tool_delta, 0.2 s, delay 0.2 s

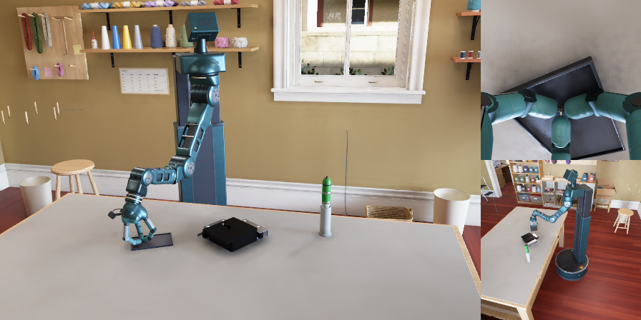R -380 785 1488, 19 98 -4, 67 -10 73, 10, tips 0 -13 136, 11 7 136, -11 7 136. Base. Camera 1548, -1 30 95, 100 3 0

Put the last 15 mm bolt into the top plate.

R500499503500500500498t500502501i499499501m501499501
